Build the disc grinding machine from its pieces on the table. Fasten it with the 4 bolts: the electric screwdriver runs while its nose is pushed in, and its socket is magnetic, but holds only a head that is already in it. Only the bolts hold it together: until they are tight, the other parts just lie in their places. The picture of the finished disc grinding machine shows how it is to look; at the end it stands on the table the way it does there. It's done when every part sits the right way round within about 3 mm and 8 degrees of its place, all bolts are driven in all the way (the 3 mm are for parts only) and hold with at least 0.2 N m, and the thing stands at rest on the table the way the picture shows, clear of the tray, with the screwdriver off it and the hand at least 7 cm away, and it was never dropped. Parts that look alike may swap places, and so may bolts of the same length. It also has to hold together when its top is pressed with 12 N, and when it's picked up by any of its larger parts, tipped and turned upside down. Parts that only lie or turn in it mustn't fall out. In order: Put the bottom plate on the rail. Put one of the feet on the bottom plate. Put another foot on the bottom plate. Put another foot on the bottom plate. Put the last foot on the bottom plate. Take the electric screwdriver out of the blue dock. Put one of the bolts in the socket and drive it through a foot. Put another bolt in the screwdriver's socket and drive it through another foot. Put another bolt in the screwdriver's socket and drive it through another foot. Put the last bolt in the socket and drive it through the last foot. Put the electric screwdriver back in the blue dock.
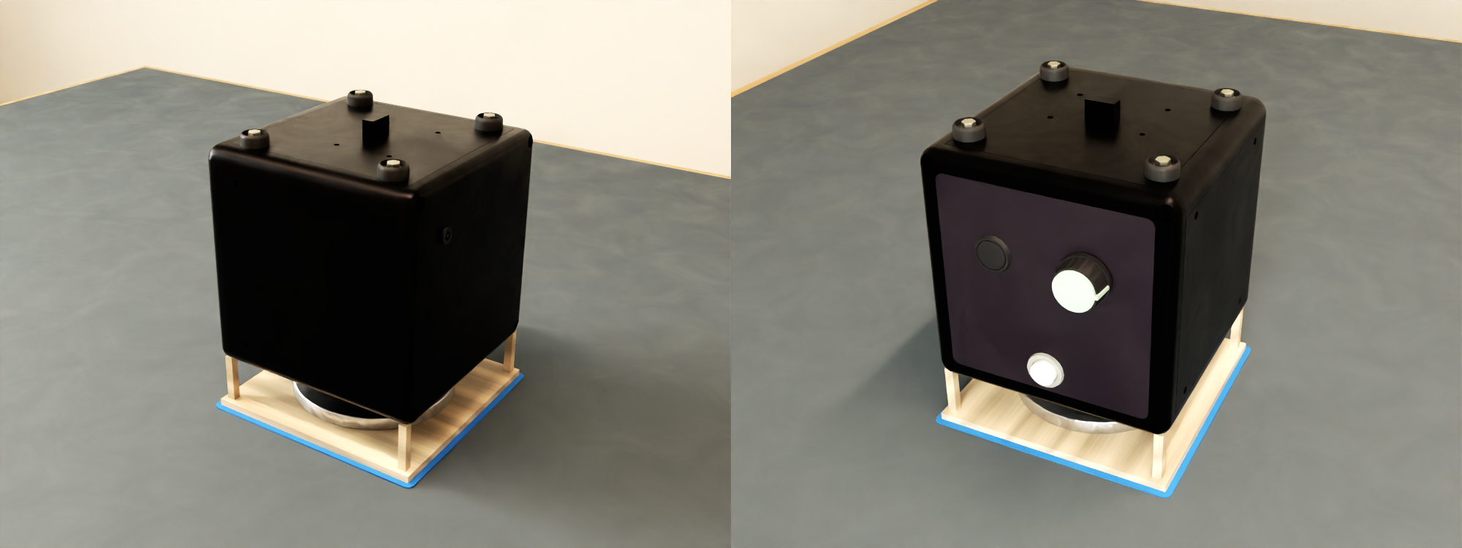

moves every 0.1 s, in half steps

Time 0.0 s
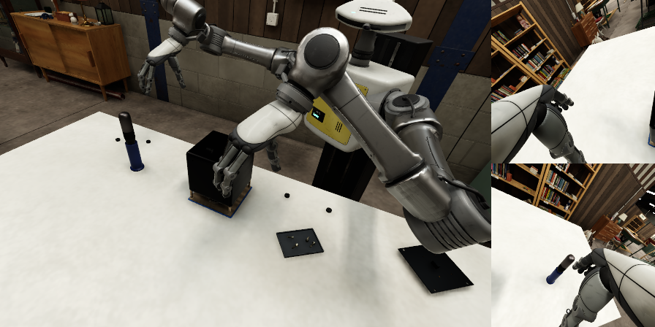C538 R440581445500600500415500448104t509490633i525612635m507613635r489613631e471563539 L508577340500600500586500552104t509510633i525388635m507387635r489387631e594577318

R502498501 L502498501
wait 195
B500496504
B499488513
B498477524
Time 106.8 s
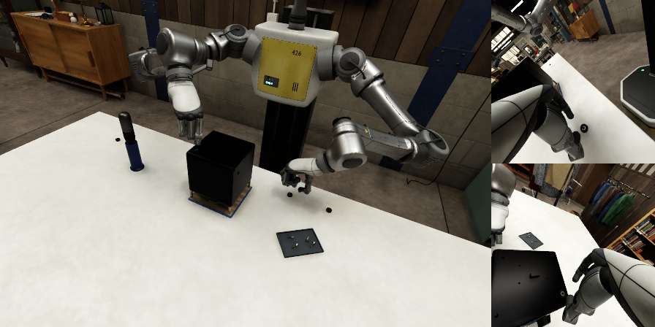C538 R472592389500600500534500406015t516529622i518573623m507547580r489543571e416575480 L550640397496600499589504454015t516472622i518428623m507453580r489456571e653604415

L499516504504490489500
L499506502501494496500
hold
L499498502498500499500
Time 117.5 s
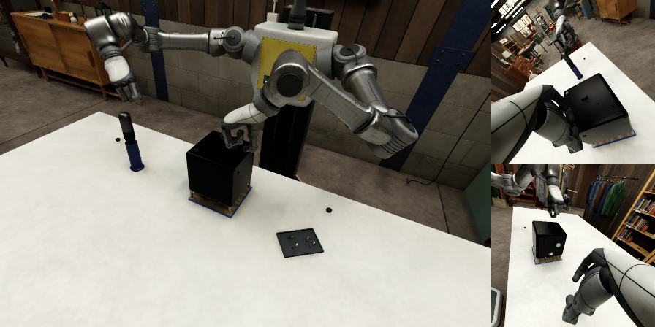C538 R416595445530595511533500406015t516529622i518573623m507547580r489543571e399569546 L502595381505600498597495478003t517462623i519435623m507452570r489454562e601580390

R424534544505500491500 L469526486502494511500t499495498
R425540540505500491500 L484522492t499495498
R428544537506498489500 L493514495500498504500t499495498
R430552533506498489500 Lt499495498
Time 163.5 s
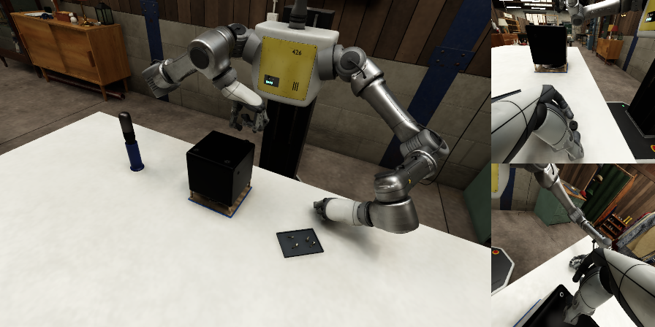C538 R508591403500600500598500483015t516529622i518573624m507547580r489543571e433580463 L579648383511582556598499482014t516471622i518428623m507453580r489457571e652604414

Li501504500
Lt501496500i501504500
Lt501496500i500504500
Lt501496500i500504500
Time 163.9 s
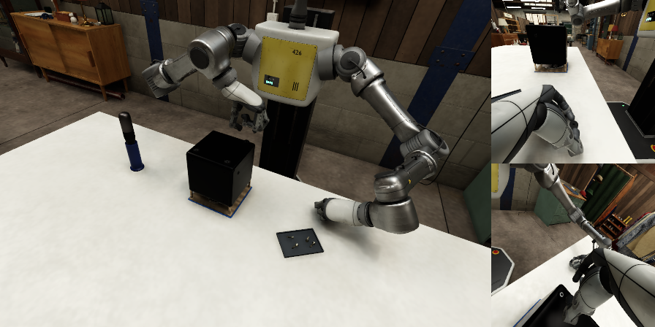C538 R508591403500600500598500483015t516529622i518573624m507547580r489543571e433580463 L579649383511582556598499482006t517465622i519433623m507453580r489457571e652604414

Lt501496500i500504500
Lt500499499i500502499
Lt500497499i500503498m500500497r500500497
Lt500497499
Lt500495499i501504499m500500496r500500497
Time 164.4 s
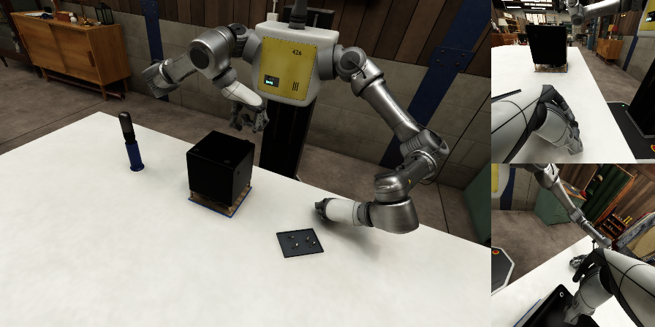C538 R508591403500600500598500483015t516529622i518573624m507547580r489543571e433580463 L579648383511582556598499482004t517464622i519435623m507453577r489457568e652604414

Lt500496499m500500497r500500497
Lt500496499m500500497r500500497
Lt500496499m500500497r500500497
L499494504t500496499m500500497r500499497
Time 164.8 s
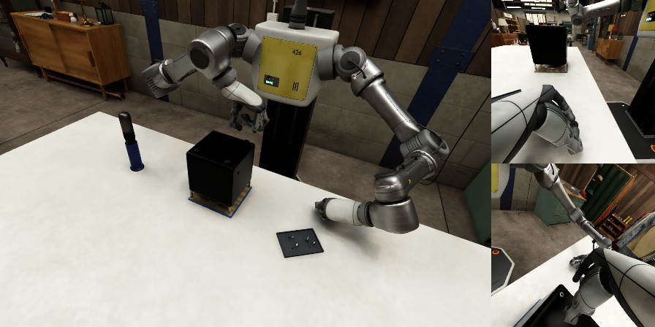C538 R508591403500600500598500483015t516529622i518573624m507547580r489543571e433580463 L579648383511582556598499482003t517464622i519435623m507453573r489457565e652604414

L499490504t500496499
L499486504496502505500t500496499m500499498r500499499
L499484504489508513500t500496499r500499499
L500482504480516520500t500496499i500504498
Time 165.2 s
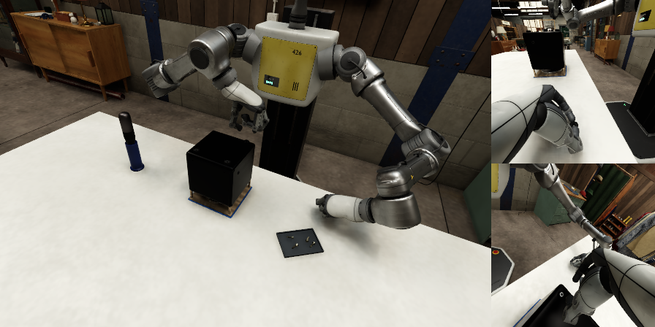C538 R508591403500600500598500483015t516529622i518573624m507547580r489543571e433580463 L579646383508586551597505477003t518463622i519435623m507452571r489455563e653603415

L502484507472522528500t500496499
L503486510469526531500t500496499
L503486510467528532500t500496499
L502488507467530532500t500496499
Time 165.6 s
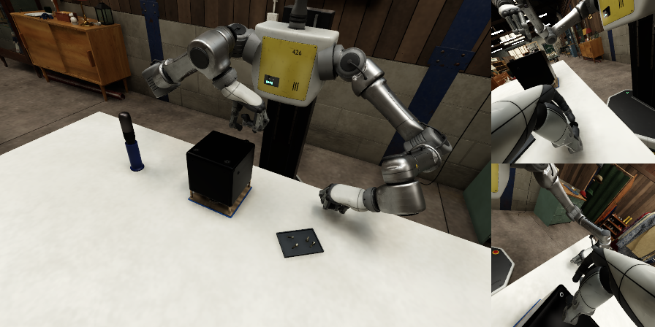C538 R508591403500600500598500483015t516529622i518573624m507547580r489543571e433580463 L579644383494596528588519456003t517463622i519435623m507452570r489455563e658604419

L502490507469530531500t500496499
L502492507470528529500t500496499i501504499
L502492505470530529500t500496499
L504494506472532530500t500496499
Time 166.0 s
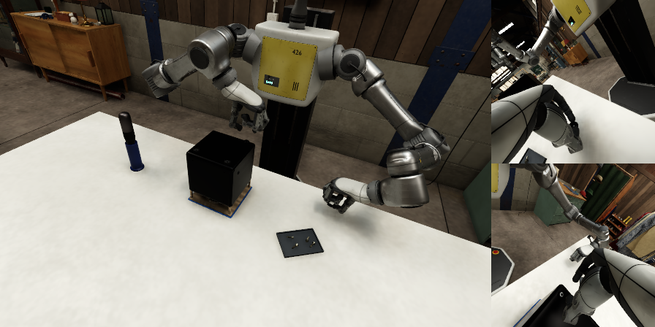C538 R508591403500600500598500483015t516529622i518573624m507547580r489543571e433580463 L579642383475596509569525432003t518462622i519435624m507452570r489455563e661607424

L504496506471530532500t500496499i501505498
L505498504473530533500t500496499
L506502502473532533500t500496499
L506506500475530533500t500495498
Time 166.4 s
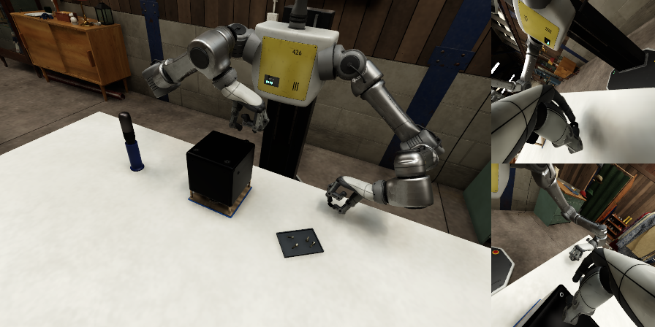C538 R508591403500600500598500483015t516529622i518573624m507547580r489543571e433580463 L579642383451587498545523414003t517463622i519435624m507452570r489455563e662611428

L506508500475530533500t500495498
L504508500475530533500t500495498
L504510501474528535500t500495499
L504512501474526535500t500496499
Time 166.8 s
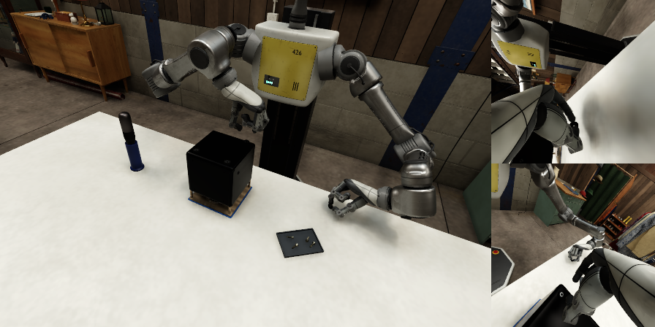C538 R508591403500600500598500483015t516529622i518573624m507547580r489543571e433580463 L579644382429570496519514403002t518462622i519435624m507452570r489455563e660617432

L504514501475522531500t500496499
L501514503483516523500t500495498
L499510502491508512500t500495498
L499508502497504503500t500496499
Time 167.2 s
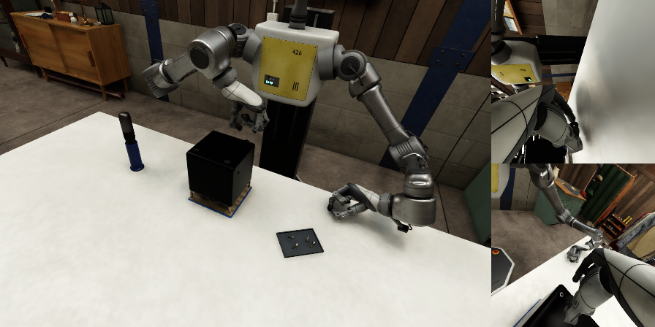C538 R508591403500600500598500483015t516529622i518573624m507547580r489543571e433580463 L579647382419558497508506400002t518462622i519435624m507452570r489455563e658622434

L499508502t500496499
L499506502t500496499
L501504503t500495498
L501504503t500498499i500503499
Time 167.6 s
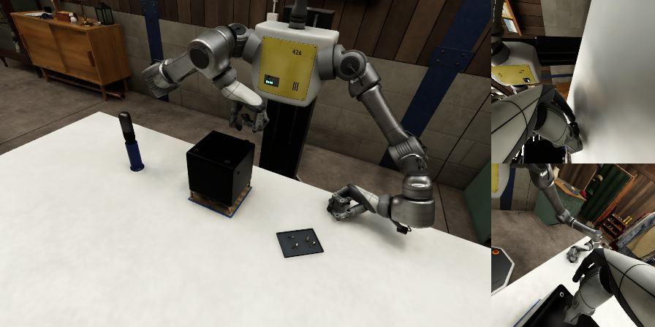C538 R508591403500600500598500483015t516529622i518573624m507547580r489543571e433580463 L579648382419558497507506400003t517463622i519435624m507452570r489455563e658622434

L503504503t500499500i500501500
L504502501t500501500i500499500
L506502502
Lt500502500i500498500
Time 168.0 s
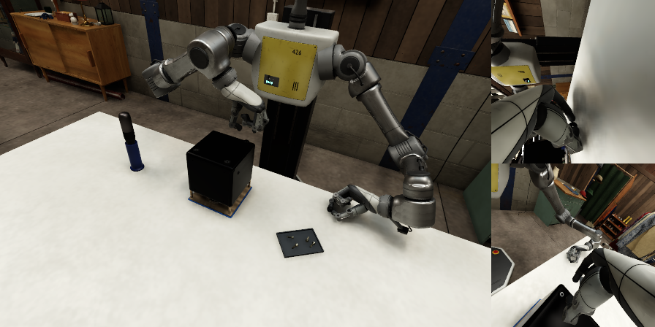C538 R508591403500600500598500483015t516529622i518573624m507547580r489543571e433580463 L580648382419558497507505400004t517463622i519434624m507452570r489455563e658622435

Li500498500
L496500500t499506501i500495500
L485496499t498510501i499494500m500501504r500501504
L477494500t498511501m500500506r500501506
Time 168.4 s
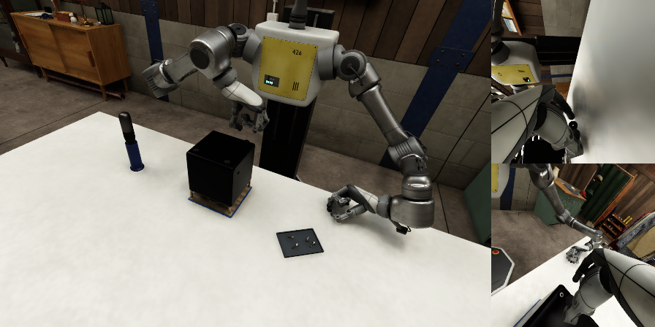C538 R508591403500600500598500483015t516529622i518573624m507547580r489543571e433580463 L578648382419558497507506400013t516470623i518429624m507453573r489456565e657622434

L472490500t499507500m500500507r500501506
L475490497t500500499m500500505r500501504
L482492491m500500503r500501503
L489496485m500500502
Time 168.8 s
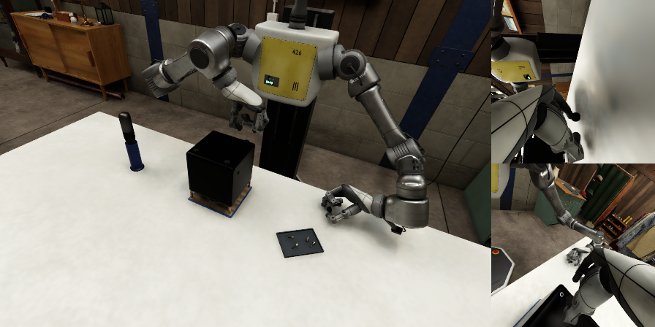C538 R508591403500600500598500483015t516529622i518573624m507547580r489543571e433580463 L574647380419558497507506400016t516473622i518427624m507453579r489457571e654623431

L499496480t500499500r500500501
L504496482t500499500
L510498491
L513498499e510492495
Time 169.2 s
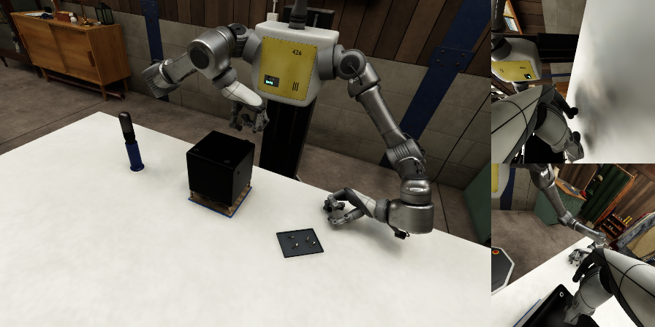C538 R508591403500600500598500483015t516529622i518573624m507547580r489543571e433580463 L575647376419558497507506400015t516472622i518427624m507453580r489457571e653622429

Re498496499 L516498502e518486498
L518496504e518484498
L516494504e518480498
L511490504
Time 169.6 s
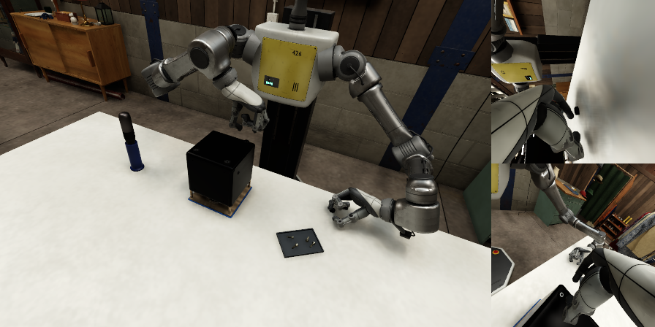C538 R508591403500600500598500483015t516529622i518573624m507547580r489543571e432580463 L579646377419558497508506400015t516472622i518427624m507453580r489457571e657618429

L509480504
L505474504
L501476503
L499484502
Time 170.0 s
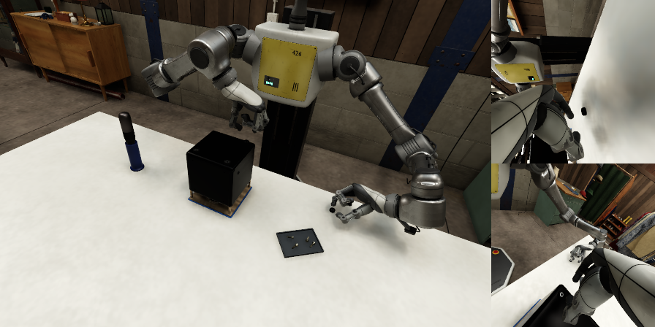C538 R508591403500600500598500483015t516529622i518573624m507547580r489543571e432580463 L580642377419559497508506400015t516472622i518427624m507453580r489457571e659616429

L499492502499500502500
hold
hold
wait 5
L499496502
